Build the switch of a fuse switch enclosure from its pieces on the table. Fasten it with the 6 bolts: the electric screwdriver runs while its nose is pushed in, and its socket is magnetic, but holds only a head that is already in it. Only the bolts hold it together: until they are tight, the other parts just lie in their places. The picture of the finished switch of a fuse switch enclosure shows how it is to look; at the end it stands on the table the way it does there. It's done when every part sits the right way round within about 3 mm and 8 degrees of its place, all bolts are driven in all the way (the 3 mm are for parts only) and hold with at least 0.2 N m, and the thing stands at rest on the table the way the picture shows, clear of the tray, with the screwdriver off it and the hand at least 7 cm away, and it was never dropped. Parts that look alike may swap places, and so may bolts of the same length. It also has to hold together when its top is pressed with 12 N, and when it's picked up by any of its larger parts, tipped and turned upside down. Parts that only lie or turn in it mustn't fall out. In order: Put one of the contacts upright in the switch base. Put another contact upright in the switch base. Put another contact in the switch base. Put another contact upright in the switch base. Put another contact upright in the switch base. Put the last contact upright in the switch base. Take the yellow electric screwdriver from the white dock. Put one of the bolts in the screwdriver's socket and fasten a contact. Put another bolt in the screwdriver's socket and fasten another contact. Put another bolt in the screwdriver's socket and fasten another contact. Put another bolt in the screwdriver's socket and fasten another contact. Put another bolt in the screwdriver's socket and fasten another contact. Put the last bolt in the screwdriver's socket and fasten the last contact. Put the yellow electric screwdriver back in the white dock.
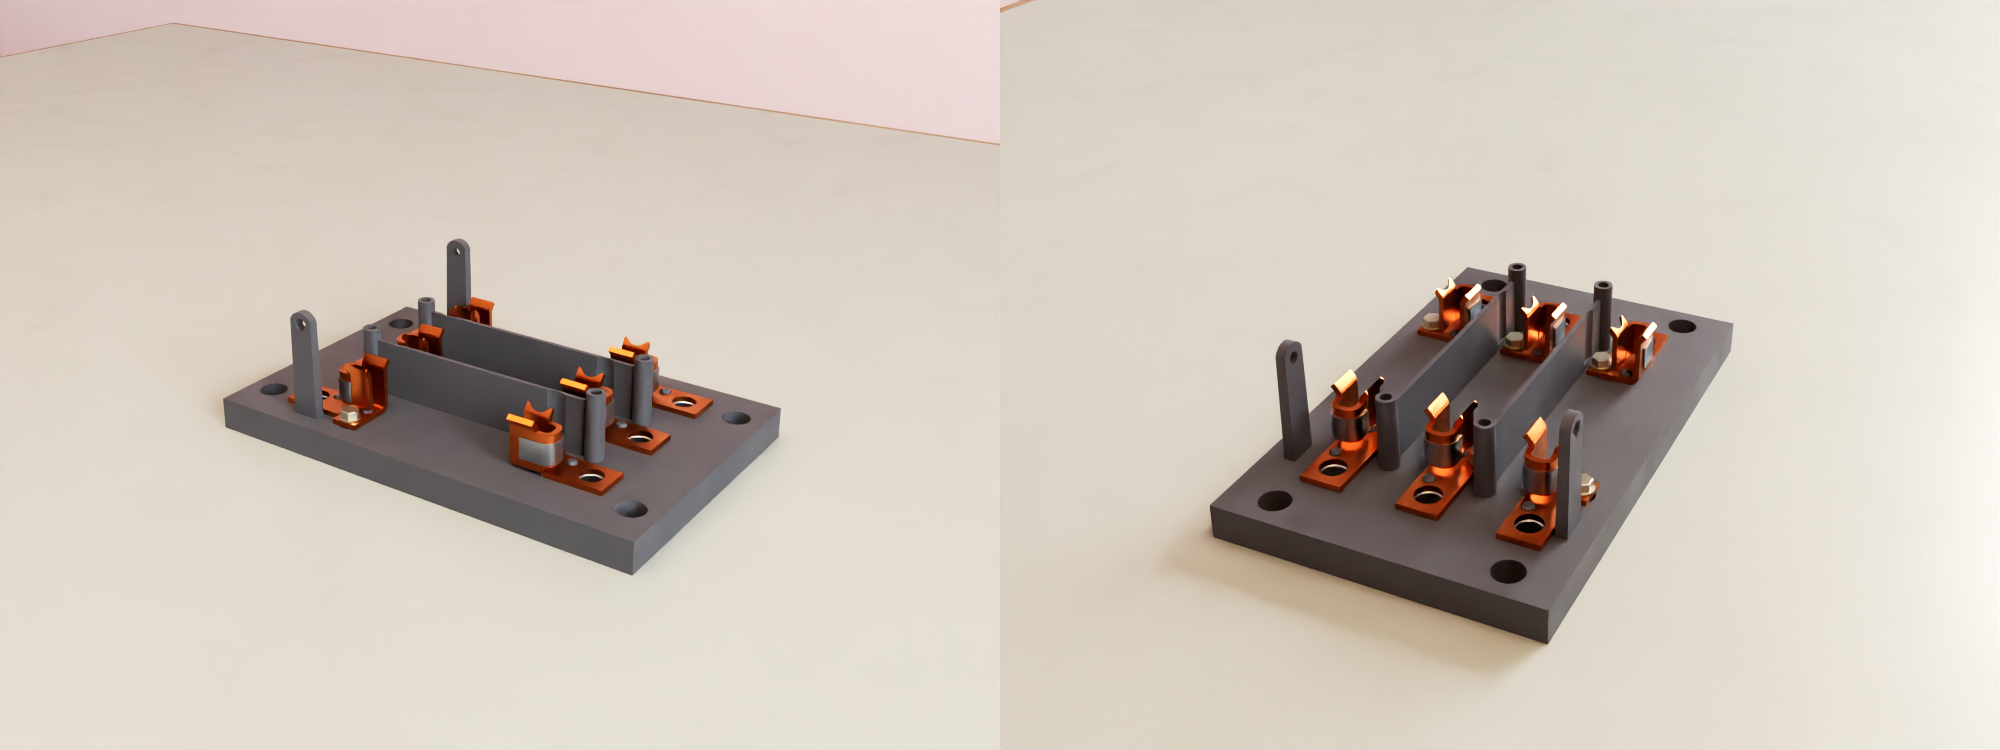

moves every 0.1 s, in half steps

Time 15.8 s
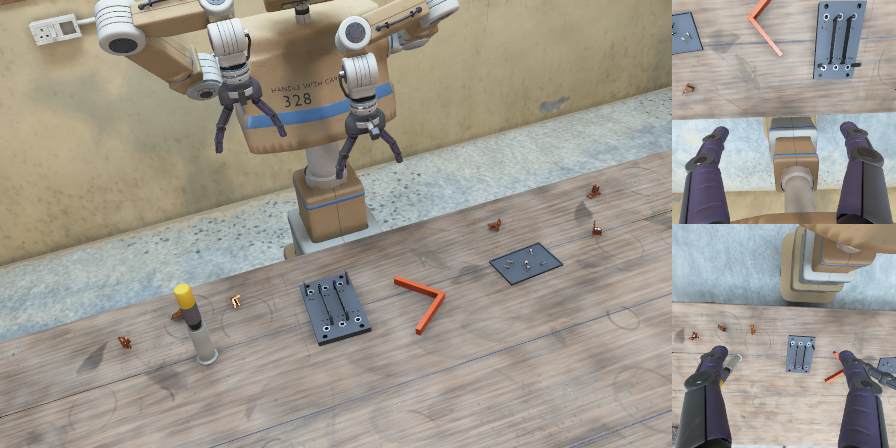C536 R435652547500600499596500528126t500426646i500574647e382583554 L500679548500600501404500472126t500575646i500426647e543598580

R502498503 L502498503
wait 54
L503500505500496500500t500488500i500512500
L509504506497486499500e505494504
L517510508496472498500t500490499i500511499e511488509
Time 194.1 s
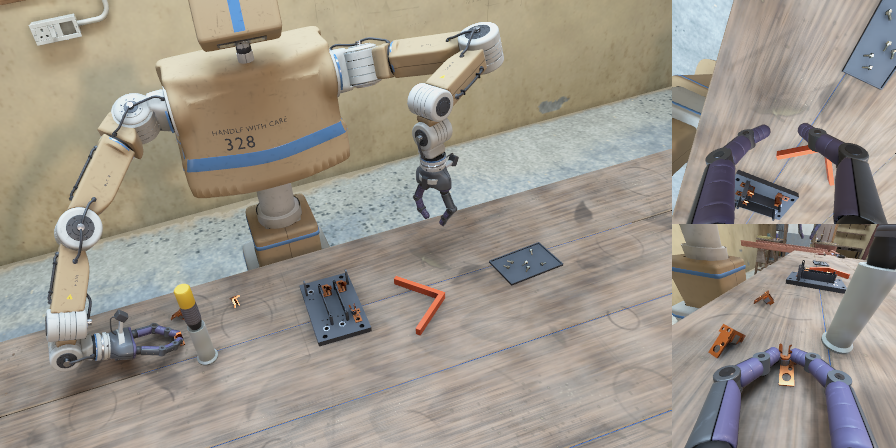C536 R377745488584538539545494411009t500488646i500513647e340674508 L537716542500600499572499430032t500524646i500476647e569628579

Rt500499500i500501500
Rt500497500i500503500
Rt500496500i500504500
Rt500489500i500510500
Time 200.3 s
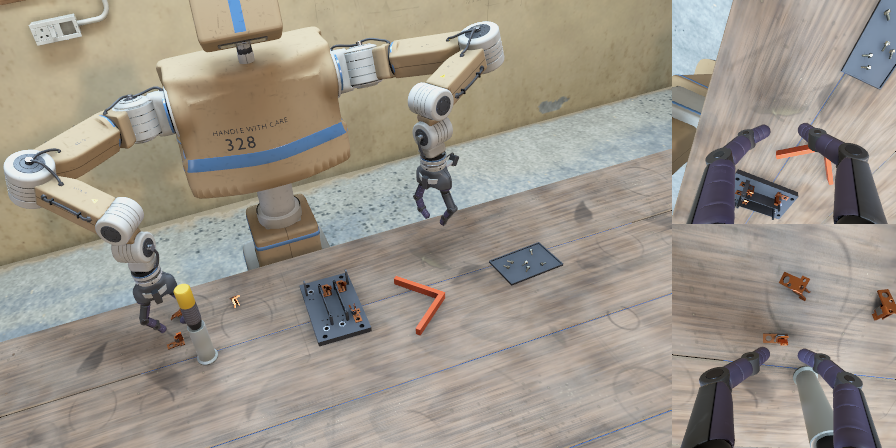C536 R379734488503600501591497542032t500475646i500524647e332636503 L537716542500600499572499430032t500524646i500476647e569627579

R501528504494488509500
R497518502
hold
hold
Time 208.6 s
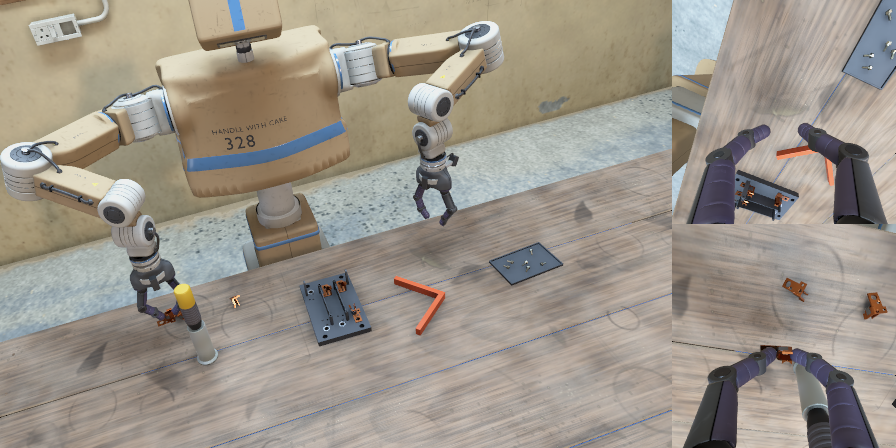C536 R379724488500600499591500540015t500483646i500515647e333632503 L537716542500600499572499430032t500524646i500476647e569627579

B500522500
B500538500
B500549500
B500555500
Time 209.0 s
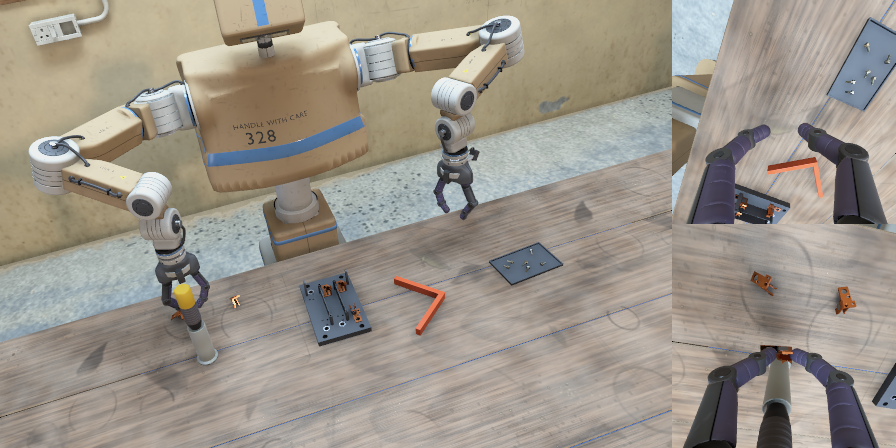C536 R395724493500600499591500541015t500483646i500515647e346632506 L553716546500600499572499430032t500524646i500476647e582627583

B500555501
R496498501 B500547501
B500534500
B500517500
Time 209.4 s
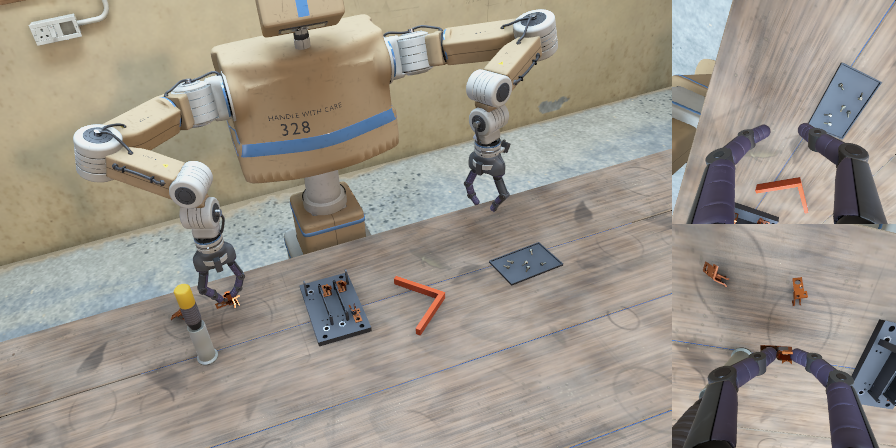C536 R412724498499600499591501541015t500483646i500515647e364632512 L570717551499600499572500430032t500524646i500476647e601627588

hold
hold
hold
hold
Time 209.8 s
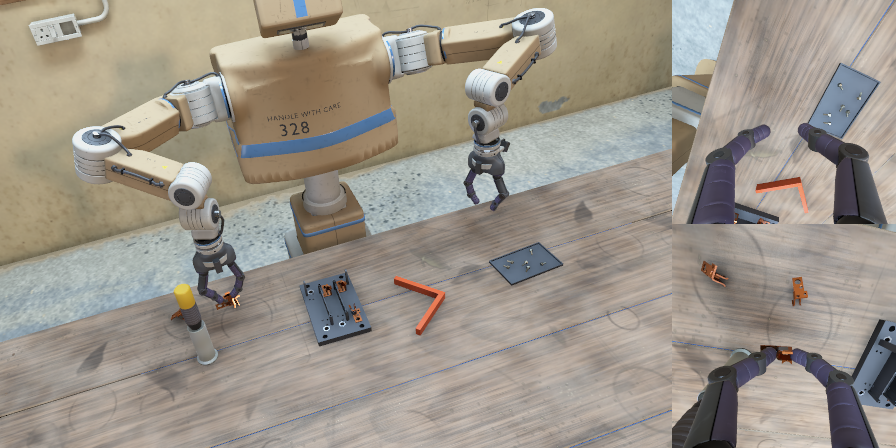C536 R411724498500600500591500541015t500483646i500515647e366632512 L569716551500600499572499430032t500524646i500476647e602627588

hold
hold
hold
hold
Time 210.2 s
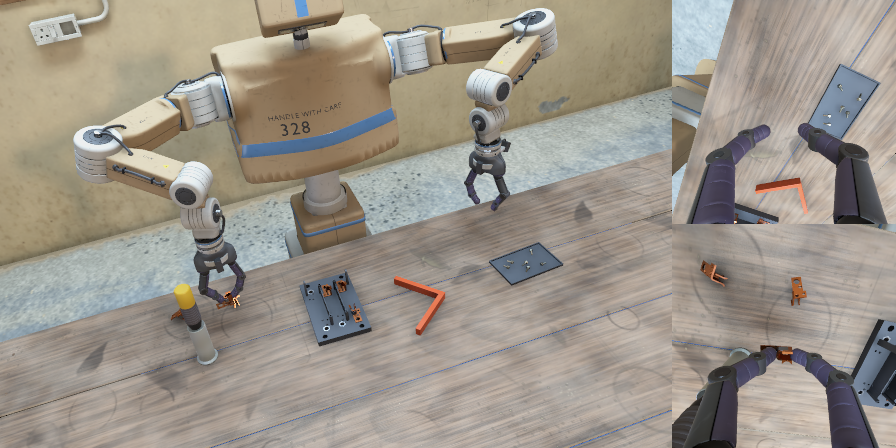C536 R412724498500600499591500541015t500483646i500515647e366632512 L570716551500600499572500430032t500524646i500476647e602627589

hold
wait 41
R507498500500494500500
R519498499500486500500
R540500495500470500500
